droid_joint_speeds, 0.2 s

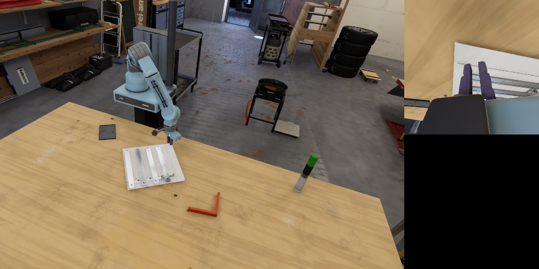R joints -32 59 27 103 -58 36 -71, 382 397 812, 0 0 -100, 46 89 0, 12. Torso joints 575. Base. Camera 1410 836 1691, -79 -19 -58, -32 94 12

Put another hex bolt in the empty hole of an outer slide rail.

[0.02, -0.02, 0.00, 0.03, 0.00, -0.03, 0.01, 0.83, 0.000, -0.007, -0.304, 0.01]
